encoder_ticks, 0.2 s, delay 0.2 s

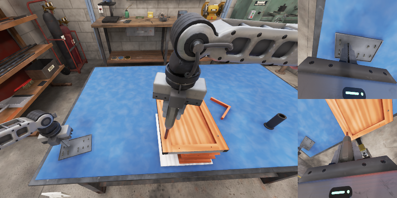R joints 97 31 -85 121 -82 94 -77, 334 -67 1090, 2 1 -100, -22 -98 -1, 29. L joints 27 63 -53 87 66 -68 -147, 381 408 788, 0 0 -100, 24 -97 0, 2. Torso joints 489. Base. Head 0 45. Camera 121 0 1365, 71 0 -71, 0 -100 0
3148,2396,1079,3420,1117,3114,1172,29,2358,2766,1441,3034,2799,1280,378,2,489,0,0,2048,2047,2560

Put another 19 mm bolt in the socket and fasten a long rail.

3143,2397,1073,3421,1108,3109,1171,0,2346,2773,1502,3073,2897,1250,644,0,488,0,0,2048,2046,2560
